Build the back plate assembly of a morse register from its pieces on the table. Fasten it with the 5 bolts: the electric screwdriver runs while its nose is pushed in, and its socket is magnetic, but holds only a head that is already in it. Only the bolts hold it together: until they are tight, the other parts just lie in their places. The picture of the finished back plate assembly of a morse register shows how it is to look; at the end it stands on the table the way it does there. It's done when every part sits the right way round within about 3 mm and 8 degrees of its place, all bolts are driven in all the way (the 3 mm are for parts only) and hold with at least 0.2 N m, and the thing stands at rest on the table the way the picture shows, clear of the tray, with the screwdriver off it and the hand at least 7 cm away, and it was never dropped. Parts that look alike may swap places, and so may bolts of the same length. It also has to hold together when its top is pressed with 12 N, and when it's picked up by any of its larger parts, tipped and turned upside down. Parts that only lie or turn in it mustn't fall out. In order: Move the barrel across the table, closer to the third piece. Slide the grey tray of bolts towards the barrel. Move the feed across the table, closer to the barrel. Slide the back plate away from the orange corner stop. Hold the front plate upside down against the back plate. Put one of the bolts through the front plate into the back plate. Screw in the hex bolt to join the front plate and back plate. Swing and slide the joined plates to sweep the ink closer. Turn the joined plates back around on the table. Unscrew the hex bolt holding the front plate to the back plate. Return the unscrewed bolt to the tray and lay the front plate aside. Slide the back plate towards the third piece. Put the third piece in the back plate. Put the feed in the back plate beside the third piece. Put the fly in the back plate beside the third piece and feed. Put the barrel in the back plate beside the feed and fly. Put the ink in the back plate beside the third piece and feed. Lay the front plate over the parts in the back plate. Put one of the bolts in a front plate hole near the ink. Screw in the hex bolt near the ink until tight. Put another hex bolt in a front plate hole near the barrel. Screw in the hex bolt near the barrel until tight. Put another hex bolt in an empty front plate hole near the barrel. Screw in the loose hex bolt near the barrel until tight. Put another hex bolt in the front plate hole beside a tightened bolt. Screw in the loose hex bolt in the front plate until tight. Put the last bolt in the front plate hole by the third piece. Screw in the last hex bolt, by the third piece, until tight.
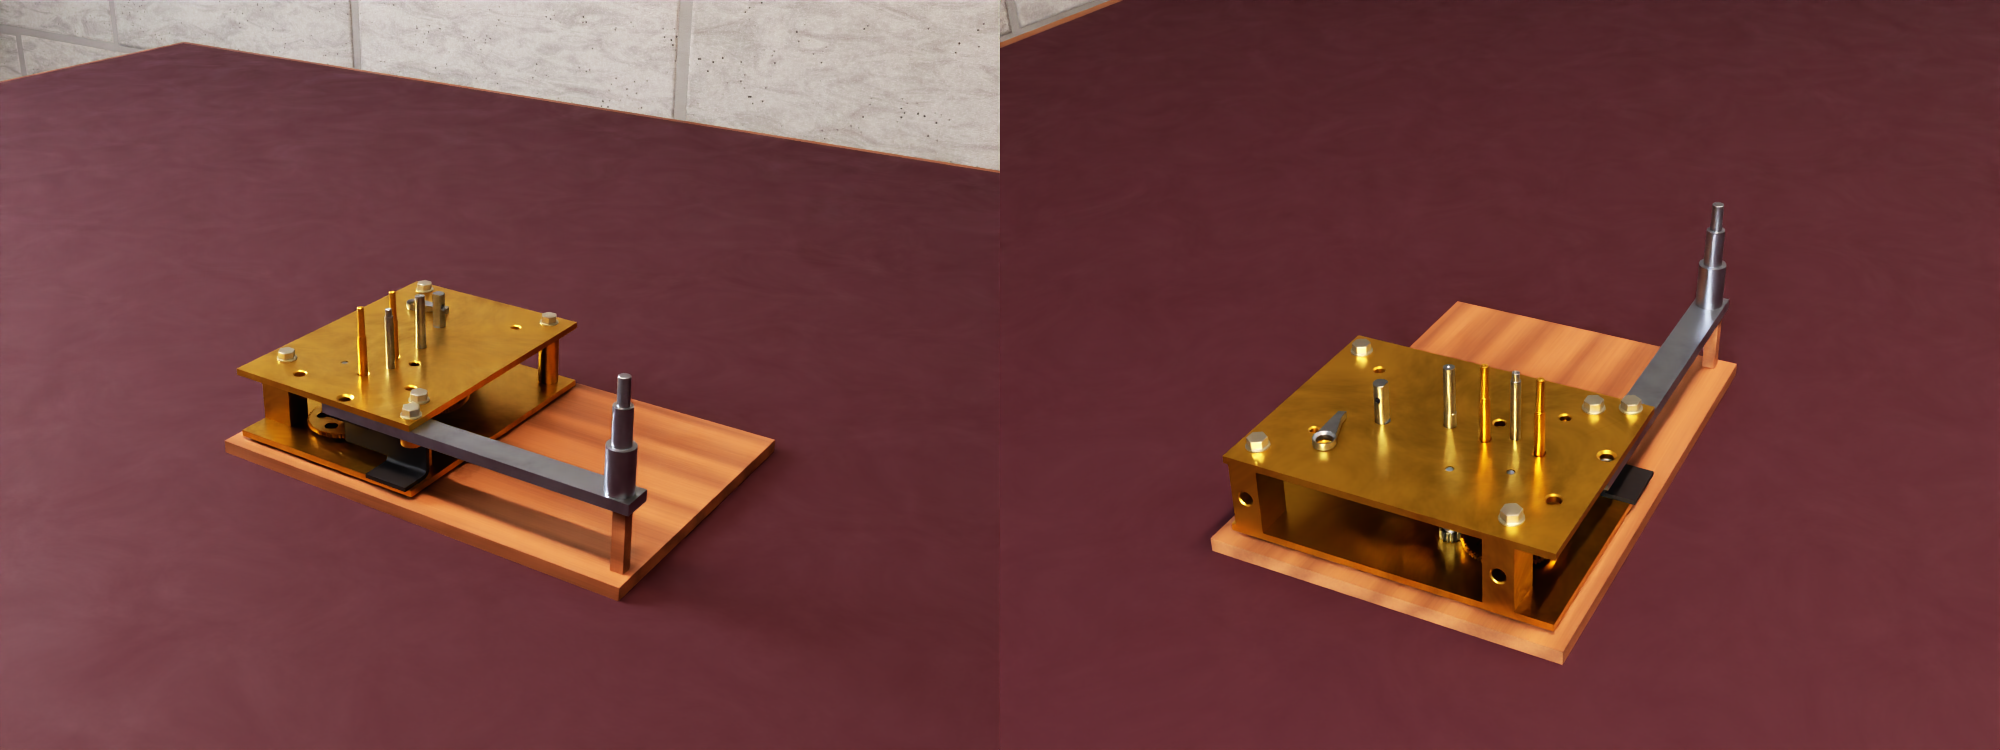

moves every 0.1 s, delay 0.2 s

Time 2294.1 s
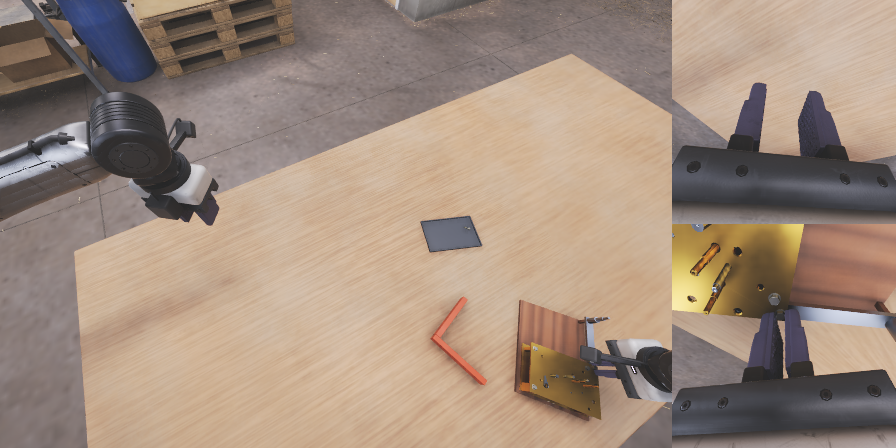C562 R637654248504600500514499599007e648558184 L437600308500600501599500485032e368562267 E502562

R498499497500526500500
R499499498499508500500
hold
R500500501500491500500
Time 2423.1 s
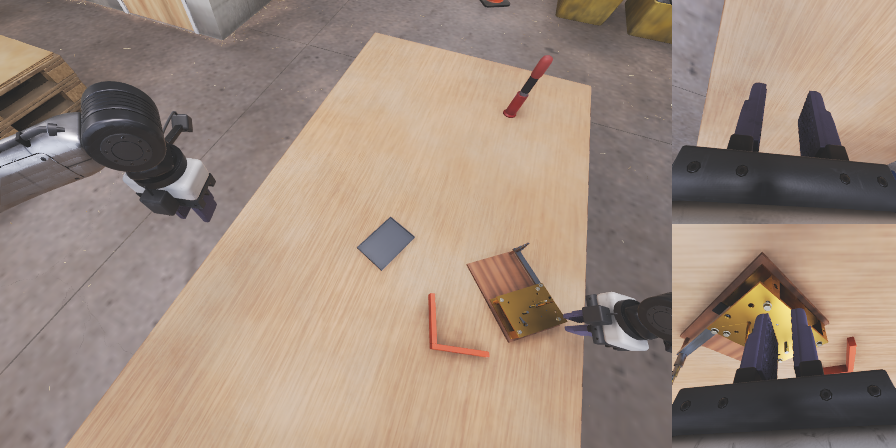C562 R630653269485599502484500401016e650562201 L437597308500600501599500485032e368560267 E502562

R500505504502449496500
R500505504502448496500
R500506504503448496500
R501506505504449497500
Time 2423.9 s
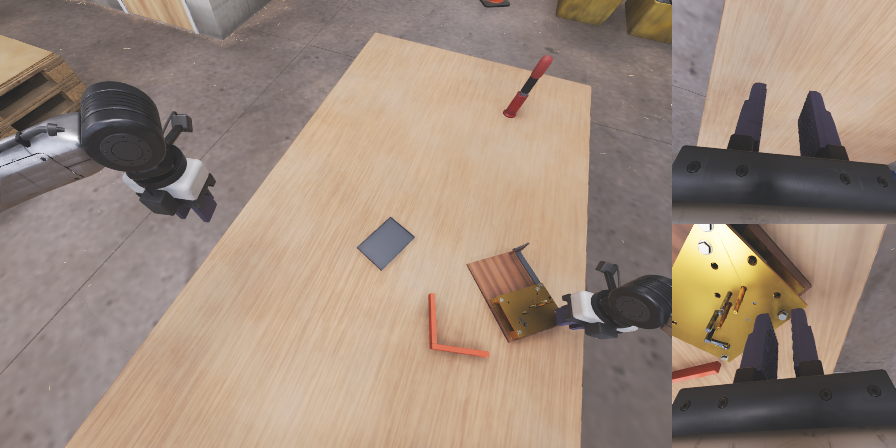C562 R631657273500600498598500478016e650570206 L437597308500600501599500485032e368560267 E502562

R500508501
R500507501
hold
hold
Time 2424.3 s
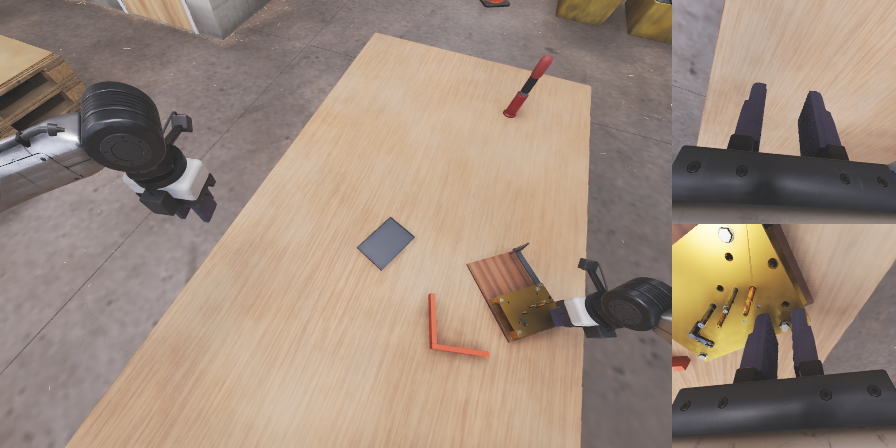C562 R630660273501600500600499498016e649571206 L437597308500600501599500485032e368560267 E502562

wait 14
R501500499
R502500499
hold
hold
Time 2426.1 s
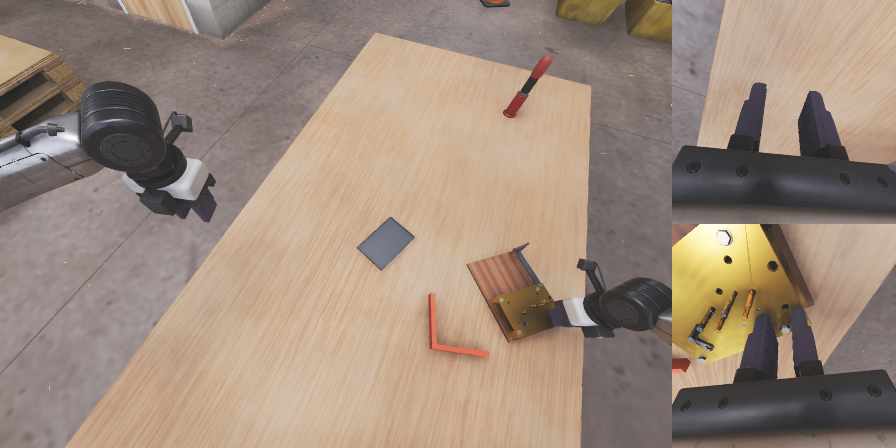C562 R630661273501600500600499498016e649572206 L437597308500600501599500485032e368560267 E502562

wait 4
R500500500500500500496
hold
R499500500500509500496
R499500500500531501505
R500501500500550501505
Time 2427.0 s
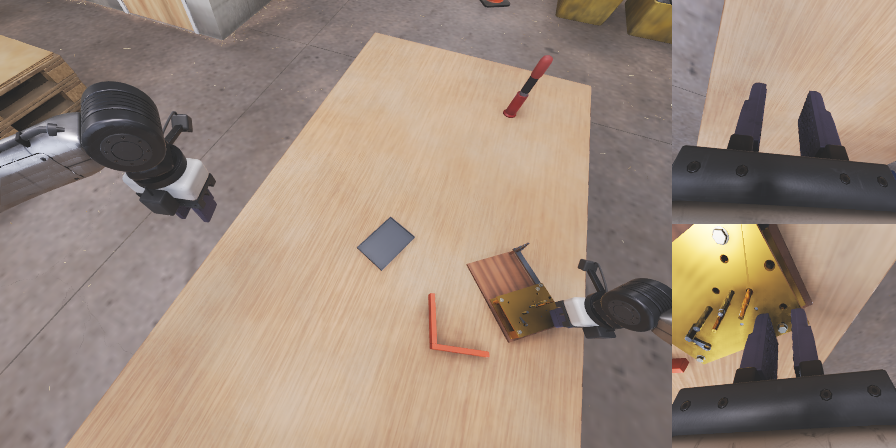C562 R631661273501600500600499496013e649571206 L437597308500600501599500485032e368560267 E502562

R501501500500558500505
R500500500499559500505
R500500500499559500500
R500500500500559500500
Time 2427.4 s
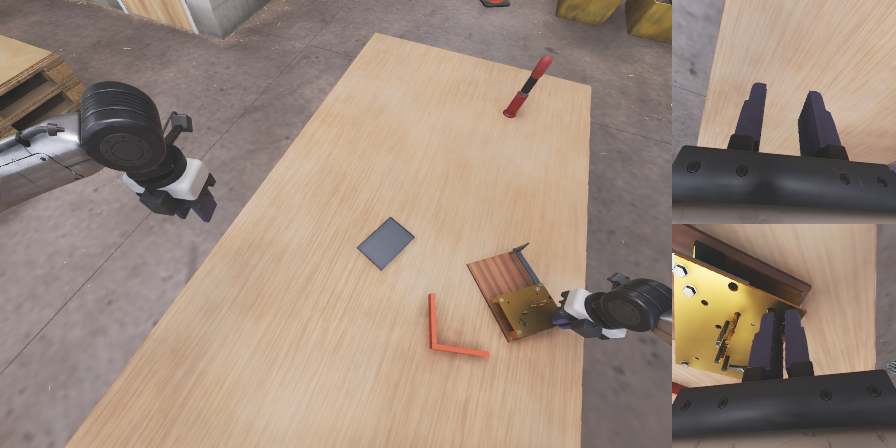C562 R631661273500600500572500431007e649571206 L437597308500600501599500485032e368560267 E502562

R500500500500559500505
R500500500500559500500
R500499500500558500500
R500499500500558500500
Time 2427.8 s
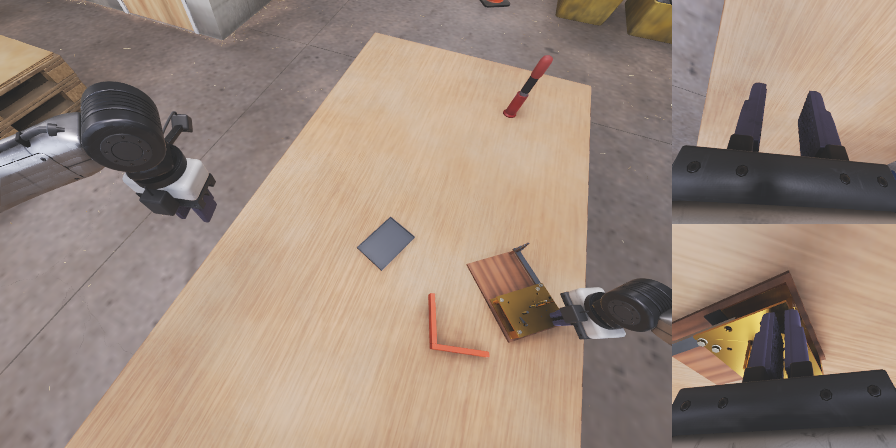C562 R630661273499600500493500400006e649572206 L437597308500600501599500485032e368560267 E502562

R500499500500559500500
R500500500500559500500
R500500500500559500500
R500500500500559500500
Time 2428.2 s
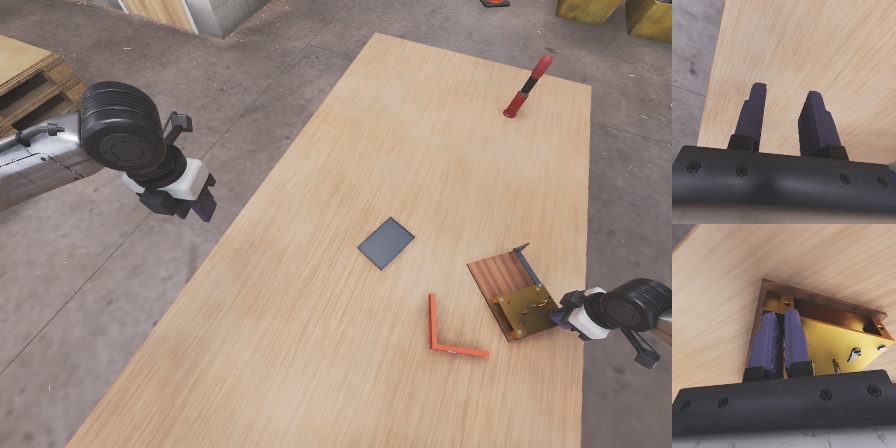C562 R630661273500600500420500440006e649572206 L437597308500600501599500485032e368560267 E502562

R500500500500559500500
R500500500500559500500
R500500500500559500500
R500500500501559500500
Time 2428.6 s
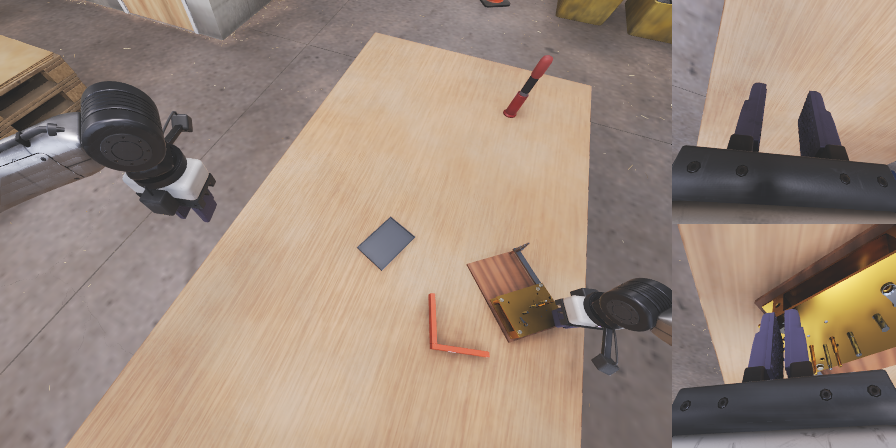C562 R630661273500600500403500523006e649572206 L437597308500600501599500485032e368560267 E502562

R500500500501559500500
R501500500500559500500
R501500500500559500500
R500500500500559500500
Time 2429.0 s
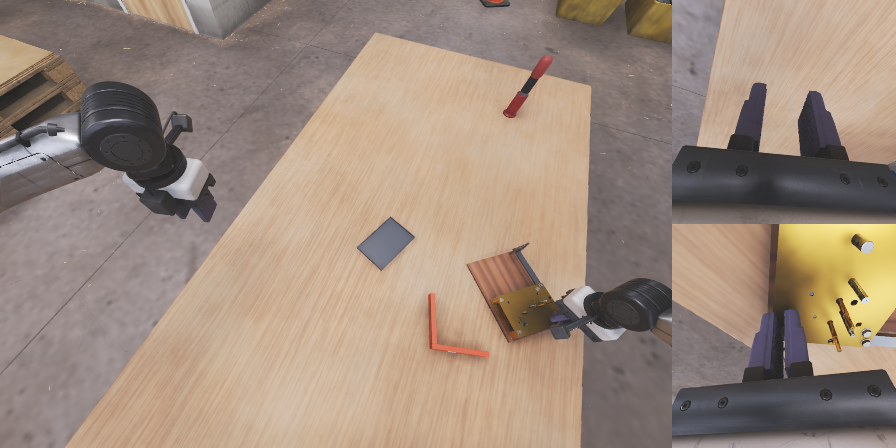C562 R630661273500600501455499589006e649572206 L437597308500600501599500485032e368560267 E502562

R500500500500559500500
R500500501500550500514
R500499500500528499506
hold
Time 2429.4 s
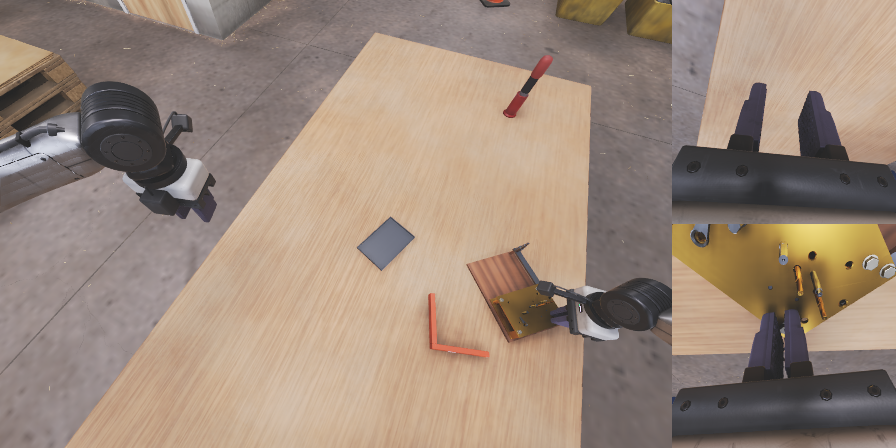C562 R630661273500600500539500592006e649572206 L437597308500600501599500485032e368560267 E502562

hold
hold
R500500500
hold
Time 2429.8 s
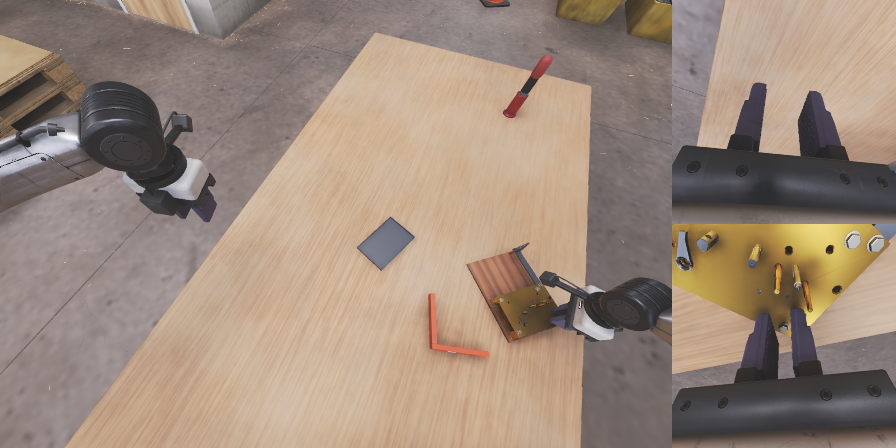C562 R630661273501600500552499585012e649572206 L437597308500600501599500485032e368560267 E502562

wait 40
R500500500500499500500
R500500500500483501500
R500500500500460501500
R500500500500445500500
R500500500500441500500
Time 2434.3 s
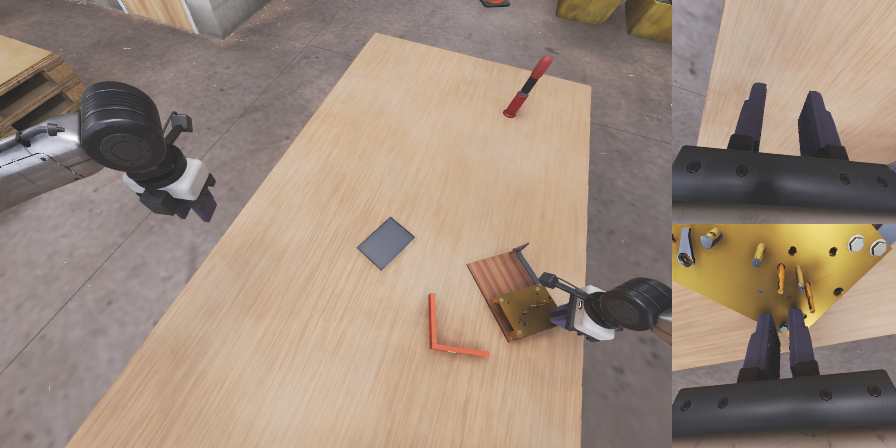C562 R630661273500600500544500590012e649572206 L437597308500600501599500485032e368560267 E502562

R500500500500441500500
R500500500500442500500
R500500500500441500500
R500500500500441500500
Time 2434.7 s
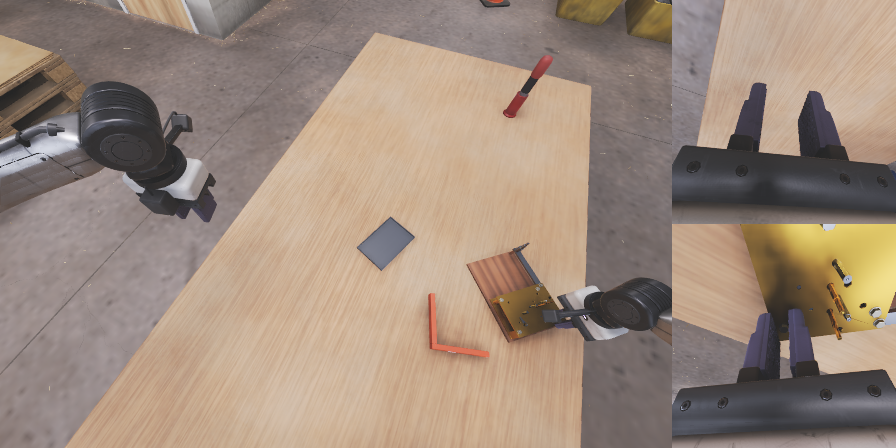C562 R630661273500600500462499593012e649572206 L437597308500600501599500485032e368560267 E502562

R500500500500441500500
R500500500500441500500
R500500500500441500500
R500500500500442500500
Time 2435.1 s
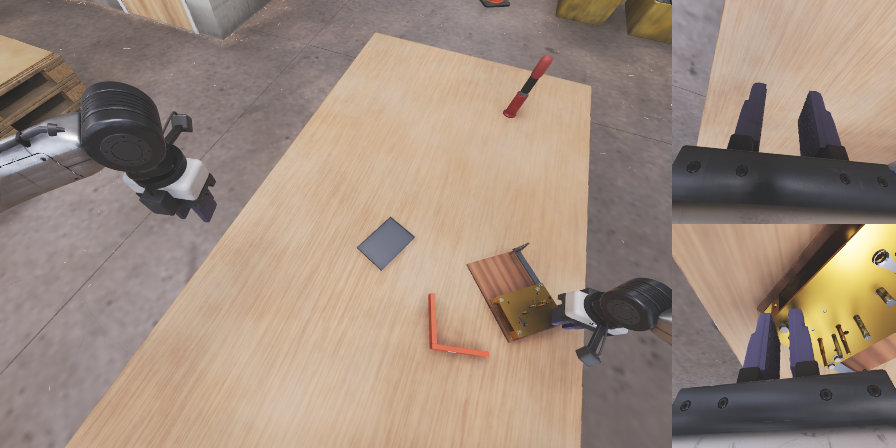C562 R630661273500600500405499531012e649572206 L437597308500600501599500485032e368560267 E502562

R501500500500441500500
R501500500500441500500
R500500501500441500500
R500500501500441500500
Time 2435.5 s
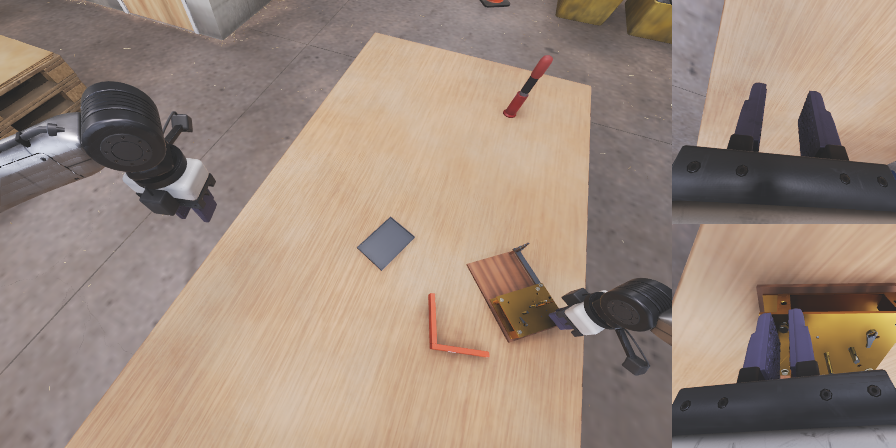C562 R630661273499600500415500447012e649572206 L437597308500600501599500485032e368560267 E502562

R500500500500442500500
R500500499500441500500
R500500499500441500500
R500500500500441500500
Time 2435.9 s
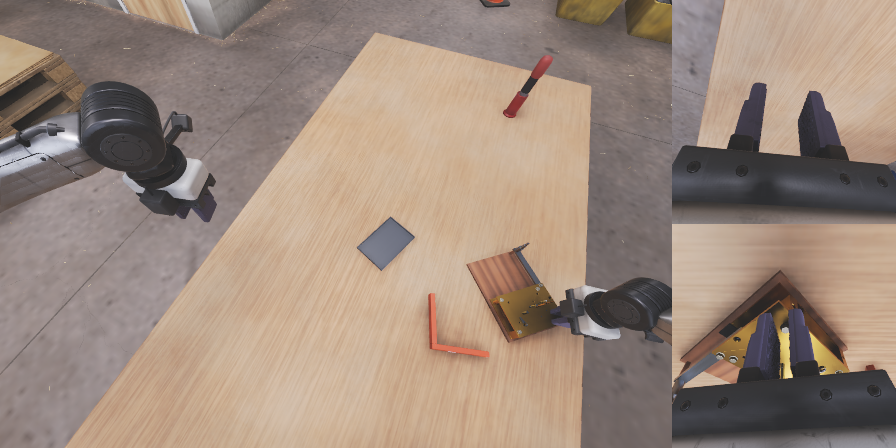C562 R631661273500600500486500401012e649572206 L437597308500600501599500485032e368560267 E502562

R500500500500441500500
R500500500500441500500
R500500500500441500500
R500500501500442500497
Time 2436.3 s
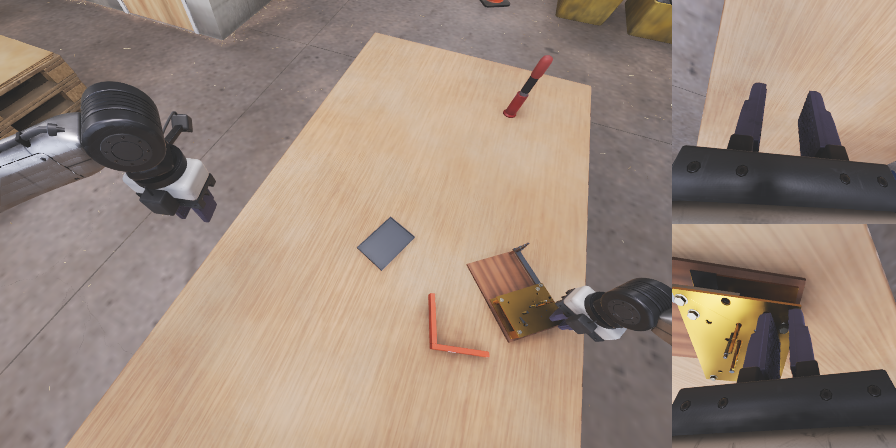C562 R631661273500600499567499426012e649572206 L437597308500600501599500485032e368560267 E502562

R500501501500459500505
R500500500500482500500
hold
R500500500500500500497
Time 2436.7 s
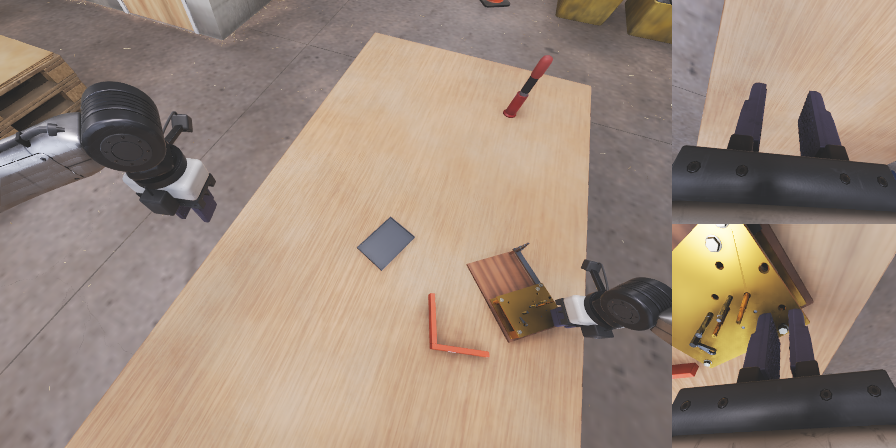C562 R631661273501600500600499493012e649572206 L437597308500600501599500485032e368560267 E502562

hold
hold
R500500500500517500500
R500500500500541500500
